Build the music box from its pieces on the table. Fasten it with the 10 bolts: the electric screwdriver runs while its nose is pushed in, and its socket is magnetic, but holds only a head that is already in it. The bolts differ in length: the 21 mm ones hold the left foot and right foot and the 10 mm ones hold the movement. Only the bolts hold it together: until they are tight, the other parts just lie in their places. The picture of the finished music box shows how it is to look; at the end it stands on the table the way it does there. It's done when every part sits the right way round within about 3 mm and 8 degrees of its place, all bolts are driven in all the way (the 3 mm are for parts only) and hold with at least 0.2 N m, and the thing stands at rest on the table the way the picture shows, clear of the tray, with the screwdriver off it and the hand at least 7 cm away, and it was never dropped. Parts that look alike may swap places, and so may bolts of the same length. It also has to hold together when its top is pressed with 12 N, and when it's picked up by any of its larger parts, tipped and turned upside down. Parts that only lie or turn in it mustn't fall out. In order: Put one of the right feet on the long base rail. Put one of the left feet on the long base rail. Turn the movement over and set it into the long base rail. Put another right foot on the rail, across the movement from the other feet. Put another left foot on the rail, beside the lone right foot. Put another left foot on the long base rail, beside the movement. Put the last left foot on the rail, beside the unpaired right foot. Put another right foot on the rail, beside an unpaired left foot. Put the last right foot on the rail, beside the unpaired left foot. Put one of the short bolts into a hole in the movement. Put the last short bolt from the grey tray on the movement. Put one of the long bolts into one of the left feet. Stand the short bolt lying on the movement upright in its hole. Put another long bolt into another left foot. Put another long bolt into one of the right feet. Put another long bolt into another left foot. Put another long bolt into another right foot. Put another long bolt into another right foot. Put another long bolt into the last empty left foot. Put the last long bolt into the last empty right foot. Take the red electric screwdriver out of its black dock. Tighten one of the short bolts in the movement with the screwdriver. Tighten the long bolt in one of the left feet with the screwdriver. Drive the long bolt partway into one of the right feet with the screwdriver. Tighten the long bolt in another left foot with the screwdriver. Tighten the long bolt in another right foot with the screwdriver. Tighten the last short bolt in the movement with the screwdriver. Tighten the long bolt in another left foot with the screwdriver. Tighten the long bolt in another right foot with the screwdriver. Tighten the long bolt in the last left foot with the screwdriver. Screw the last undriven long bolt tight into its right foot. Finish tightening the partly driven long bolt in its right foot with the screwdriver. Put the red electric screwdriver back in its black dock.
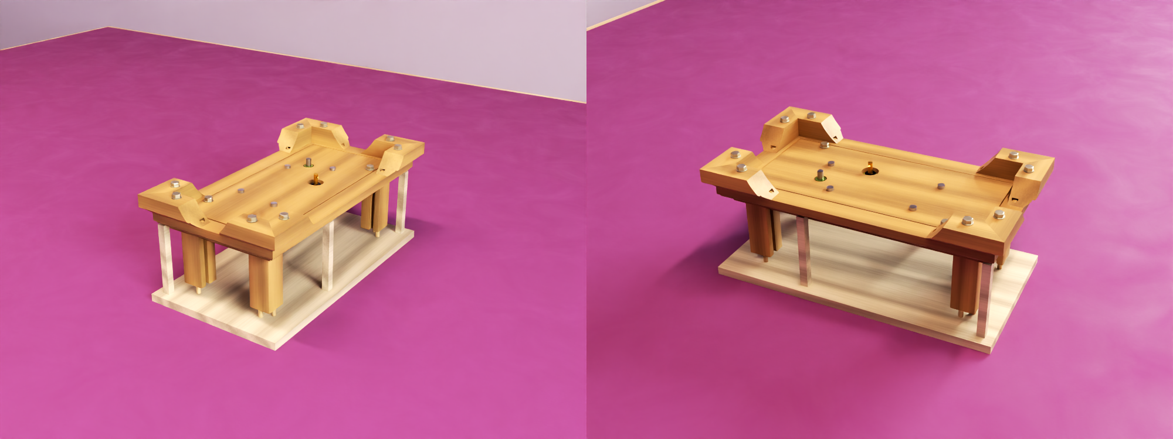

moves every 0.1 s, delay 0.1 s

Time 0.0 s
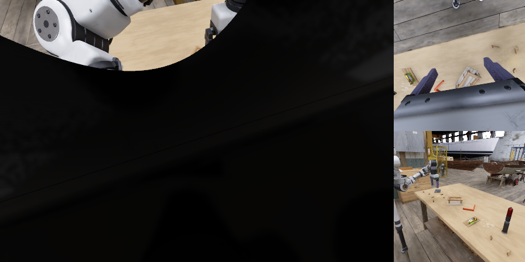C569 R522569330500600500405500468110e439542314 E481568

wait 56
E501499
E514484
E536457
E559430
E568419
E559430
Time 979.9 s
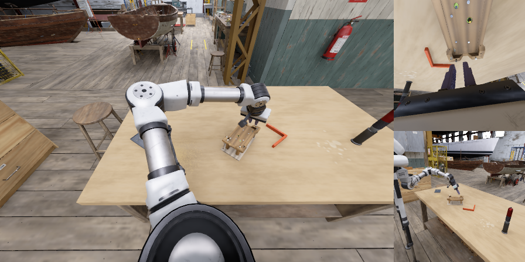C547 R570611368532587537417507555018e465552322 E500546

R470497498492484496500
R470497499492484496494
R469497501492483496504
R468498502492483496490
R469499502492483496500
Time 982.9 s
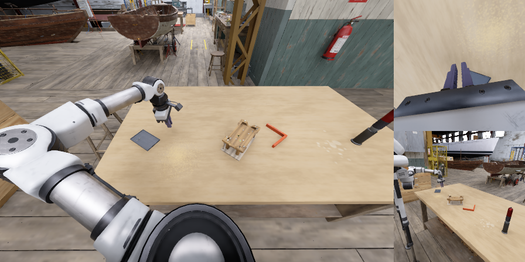C547 R463619370510599512496512401011e422552280 E500546

R467507499496482500500
R468506500496482500500
R468507501496481501500
R469508501497481501500e501497500
R469509500497482501500
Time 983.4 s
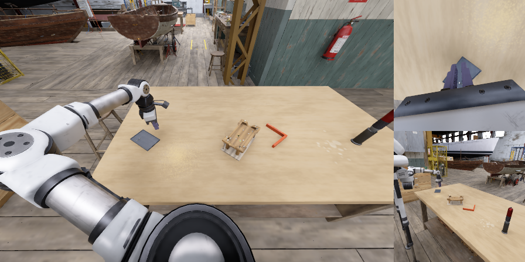C547 R445622370506600507530505405011e420552278 E500546

R469510499497482501500
R469512499497482501500
R470513500497482502500
R470514500497481502500
R471516500497481502500
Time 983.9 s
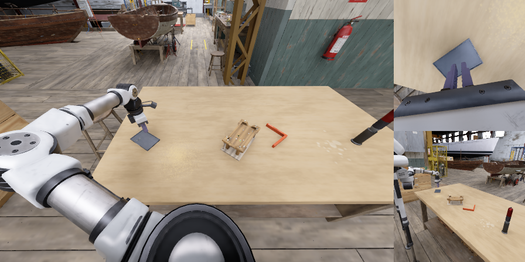C547 R429628370503600503560501420011e420553279 E500546

R473517501498482502500
R477518502498485502500
R483520502499490501500
R490519501500495501500
R496511500
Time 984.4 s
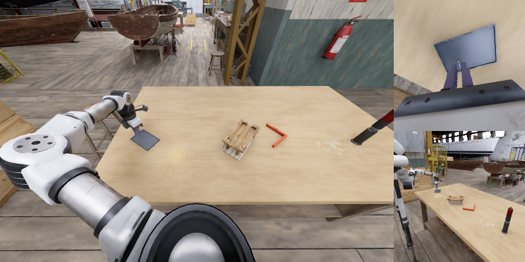C547 R417638370500600500579500439011e420559282 E500546

hold
R499499500500500500500
hold
R500500500
hold
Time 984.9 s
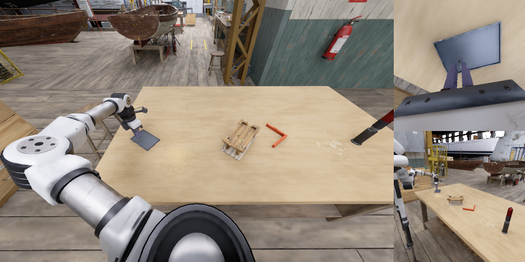C547 R416640370500600500579500439011e420560282 E500546

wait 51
R500501500
R501507500500498500500
R501514499500497500500
R501515500500498500500
R500512500500499500495
R500507500
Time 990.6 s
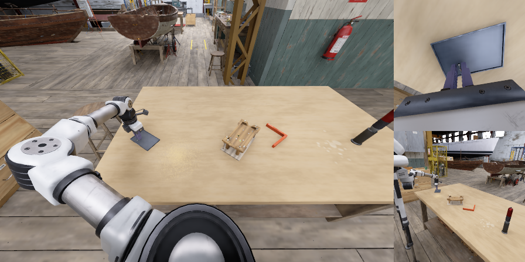C547 R416644370500600500581500441011e420562283 E500546

hold
hold
hold
hold
R500500500500500500497
hold
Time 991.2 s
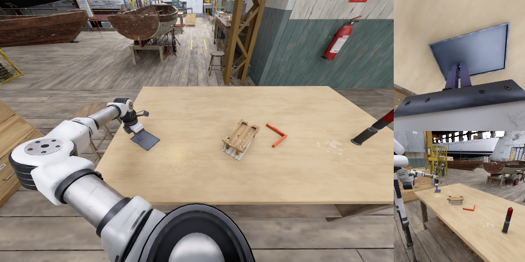C547 R416646370500600500581500442006e420563283 E500546

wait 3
R501498500
R502493499501502499500
R504491498501506499500
R506494497500511500500
R508499497500514500500
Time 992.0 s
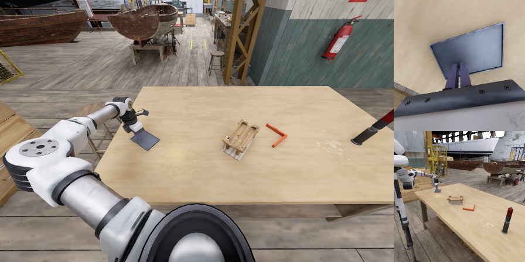C547 R417644370501600501579500439006e420562282 E500546

R508503498500515500500
R507505498500512500500
R505507499500506500500
R502507499500502500500
hold
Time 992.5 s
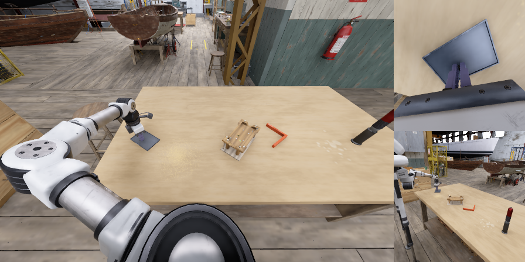C547 R421645368500600501564500423006e419562281 E500546

hold
hold
hold
Re499505499
R500501500500500500505
R501501500
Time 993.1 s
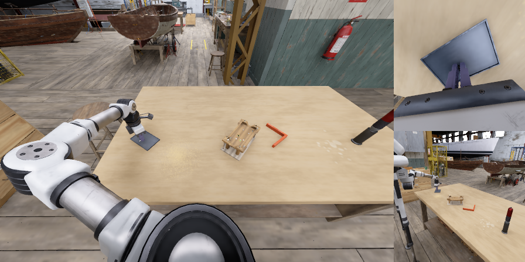C546 R421645368500600501564500423006e419563281 E500546

R501499500
R501494500
R500490500
hold
R500498500
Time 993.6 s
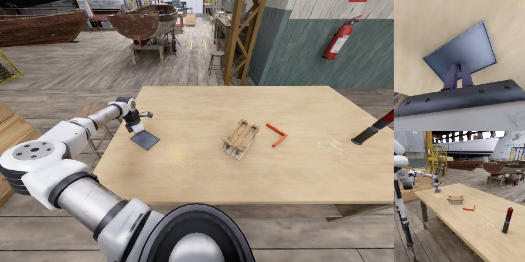C546 R421643368500600501564500423011e419562280 E500546

R500500500
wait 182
R500499500499499500500
R500496500499495501500
R500493499498489503500
R500493499498485504500
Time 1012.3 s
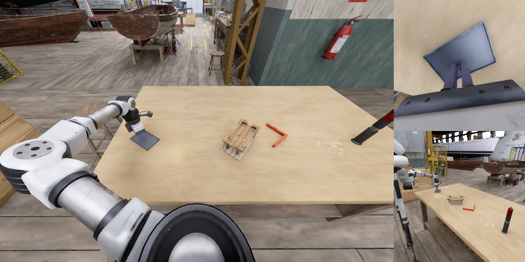C547 R421642368500600500566500425011e419561281 E500546

R500495499497483504504
R500496499497483504500
R500496500498482505500
R500497500498482506497
R500497500498483506500
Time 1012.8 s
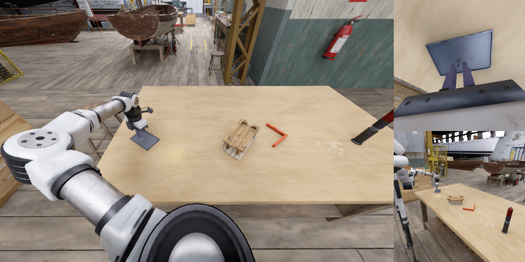C547 R421639368493600494586503449015e422557284 E500546

R500498500499483506500
R498499500499482506500
R499498500499482506500
R499498500499483506500
R499498500500483507500
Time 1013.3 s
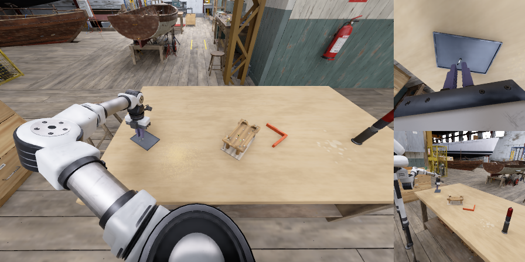C547 R421638368485598488597512479012e425554289 E500546

R500499501500483507500
R500499500500483507505
R500499500500483507500
R500498500501483508500
R501498501501483508497
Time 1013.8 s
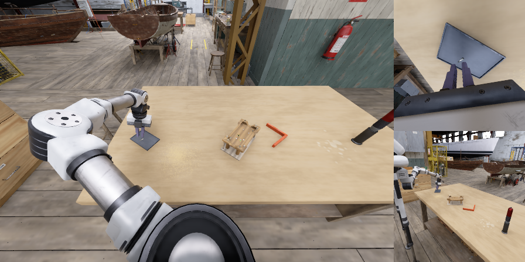C547 R421637368478596481596525510017e429552293 E500546

R500499500501484508500e503503507
R500499500501484508500e500508505
R500500500502484508500
R500500501502484509500
R499499500502484509500
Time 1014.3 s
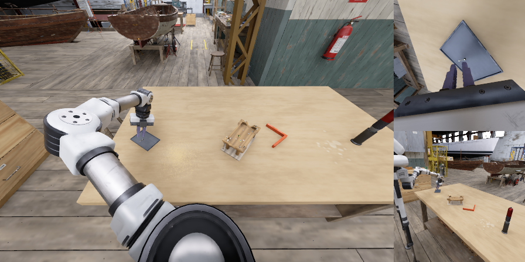C547 R421637368470592476584537540014e431554297 E500546

R500499501503484509500
R500500500503484509500
R500499500503484509500
R500499500503484510500
R500500500503485510500
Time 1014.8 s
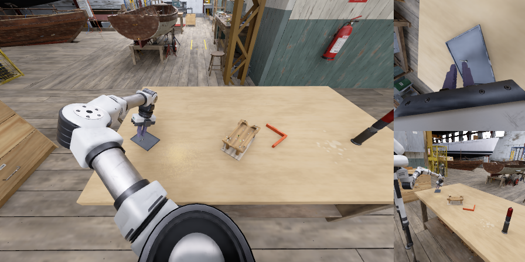C547 R421637368463588470561547564014e435554301 E500546

R501500500504485510500
R500500499504485510500
R500499500504485510500
R500499501504486511500
R500500501505486511500
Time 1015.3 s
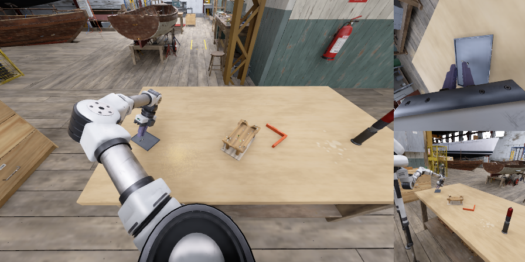C547 R421637368457583464530551581014e439554305 E500546

R500500500505486511500
R499500500505486511500
R499500500505486511500
R499500500505487511500
R499500500505487512500
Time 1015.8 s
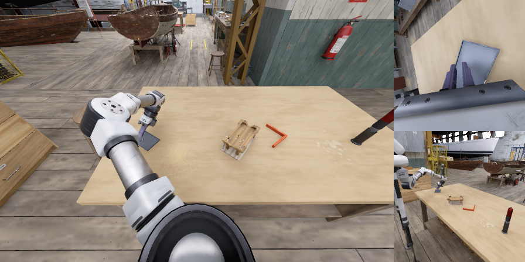C547 R420637368450577459498545589014e442556309 E500546

R500501500506487512500
R501501500506487512500
R500500500506488512500
R500500500507488512500
R500501500507488513500
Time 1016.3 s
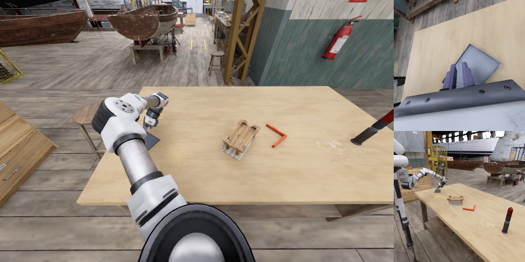C547 R420637368444570455467532589014e446558313 E500546

R500501500507488513500
R501502500507489513500
R500502500507489512500
R500504500506490511500
R501505500505492510500
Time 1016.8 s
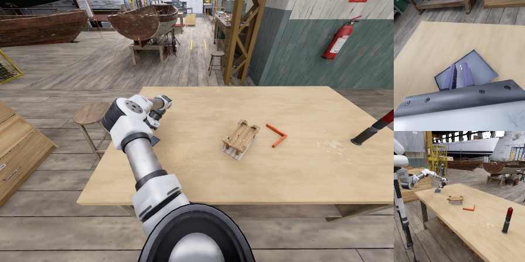C547 R421638368439562451443510582014e450561317 E500546

R501504500503495506500
hold
hold
hold
hold
hold
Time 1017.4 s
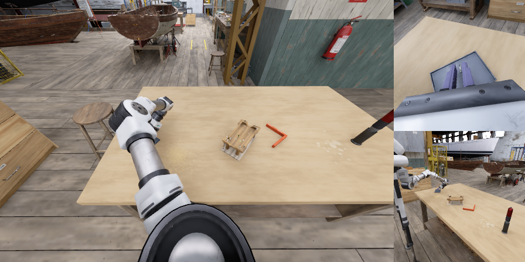C547 R421639368438559449436500577014e452563318 E500546

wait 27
R500502499
R499507499500499500500
R499510499
R500511499
R501509499
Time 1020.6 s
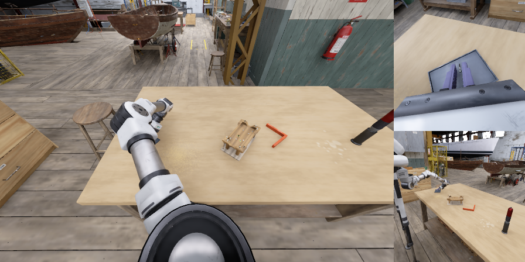C547 R421642368438559448436500577014e452565318 E500546

R500505500
R500502500501500501486
hold
R500500500500500500500
hold
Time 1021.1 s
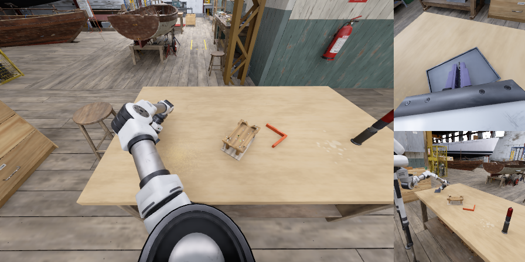C546 R421644368438559449436499577006e452566319 E500546

hold
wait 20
R501492501
R504481502
R515472502501500496500
R527469501503501492500
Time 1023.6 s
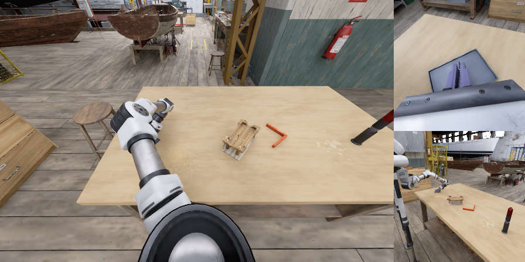C547 R421640368438559448436499577006e452564318 E500546

R538470503504501489500
R547473505504501487500
R552476505505502485500
R554479505506502485500
R555482505506502485500
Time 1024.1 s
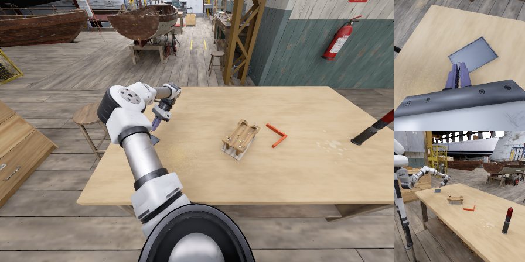C547 R442625370450574455439506579006e452549314 E500546

R556485506506502485500
R556488507506502484500
R556490509506502484500
R554492507506503485500
R553493505507503485500
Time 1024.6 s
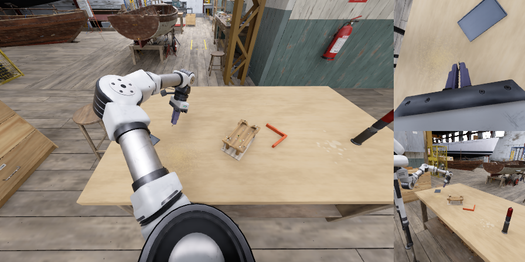C546 R472617373471590466445513583006e454543313 E500546

R554493504508503485500
R556493505508503485500
R558494505508503485500
R558496506508503485500
R557498506508504485500e502510506
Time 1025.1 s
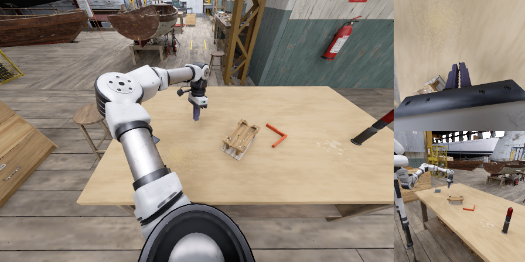C547 R501613376494598481454515588006e455542313 E500546

R555500506508504485500
R555501506509504485500
R555501507510503485500
R555502508510503485500
R554503509510504485500
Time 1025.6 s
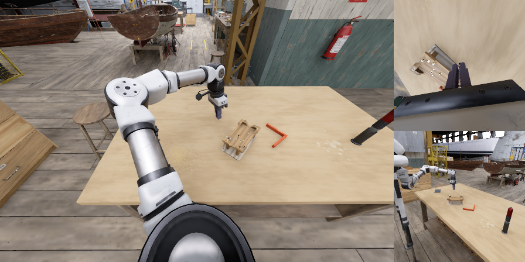C547 R532613379520598496464511593006e457547317 E500546

R553505509511504485500
R549507509511503485500
R538512507509502488500
R526516505506502492500
R513513504504501496500
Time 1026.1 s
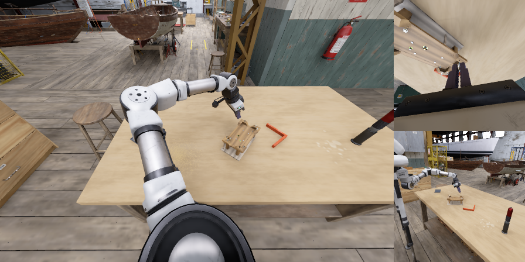C547 R558616383544589511472503596006e461555321 E500546

R504506502
hold
hold
R500500500
hold
hold
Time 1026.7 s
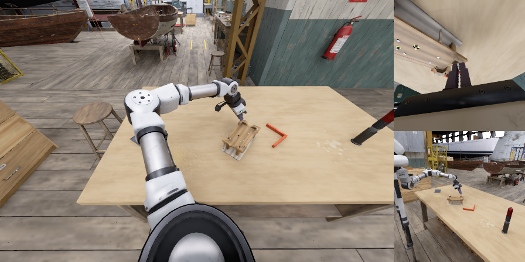C547 R561619384547587513473500596006e462557322 E500546

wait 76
R500502500499500499500
R501504499498500498500
R501505499498500498500
R501504500
R500504500
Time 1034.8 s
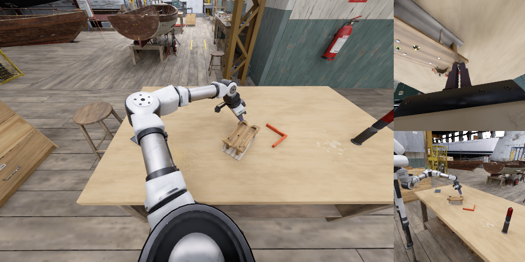C547 R562621384549586511473503596006e461559323 E500546

R500504500
R500503500
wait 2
R500500500
hold
Re501496500
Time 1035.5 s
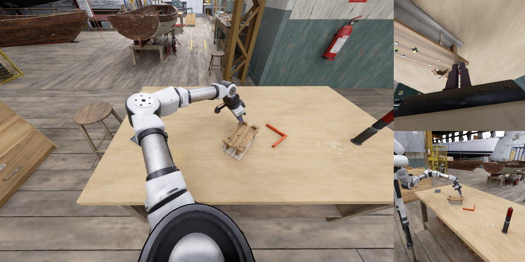C547 R562622384549586511473503596006e461560323 E500546

hold
hold
R500503500
R500505500
R501505500
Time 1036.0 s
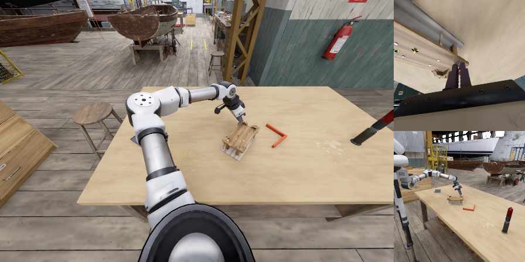C547 R562623384549586511473503596006e462560323 E500546

R501504500500500500514
R500502500500500500504
hold
hold
hold
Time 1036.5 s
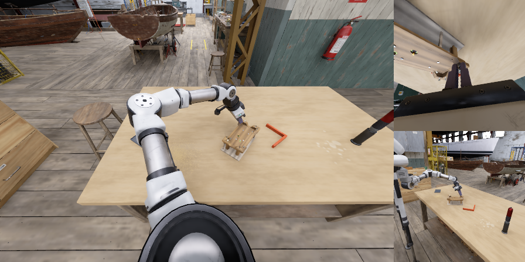C547 R562625384550586511473503596014e462561323 E500546

hold
hold
hold
hold
hold
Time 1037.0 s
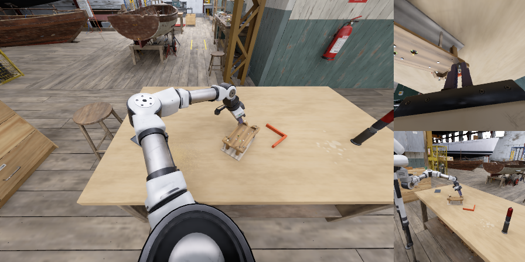C547 R562625384549586511473503596010e462560323 E500546

R501500499
R501499500
R500497500
R500493500
R499490500500500500505
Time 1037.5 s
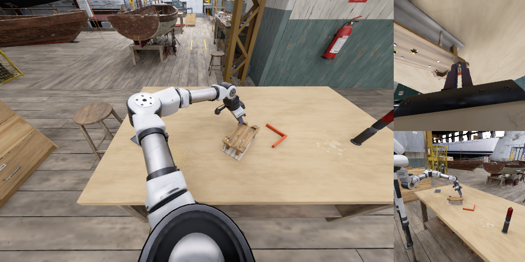C547 R562624384549586511473503596010e462560323 E500546

R498486500
R497485500
R498490500
hold
hold
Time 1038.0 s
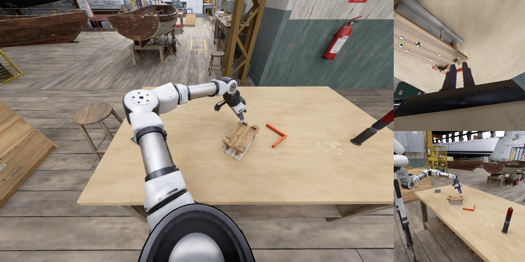C547 R561618384549586511473503596015e461557322 E500546

hold
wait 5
Re509474495
hold
hold
hold
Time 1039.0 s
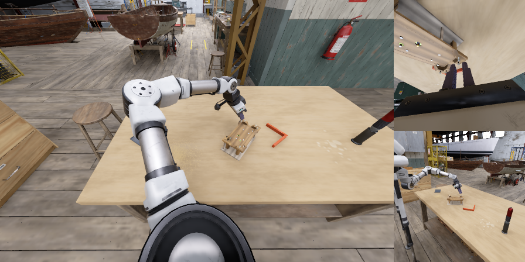C546 R561617384549586511473503596015e463550321 E500546

hold
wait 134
R500499500
R500494500e500494500
R500487500e500486500
R500480500e500479500
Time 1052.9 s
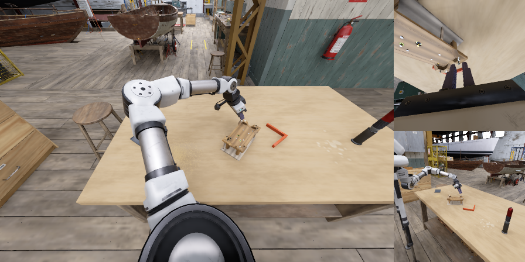C547 R561617384549586511473503596015e463550321 E500546

R500475499e500474501
R500471500e500470501
R500469500e499469501
R500470500e499469502
R500474500e498472503
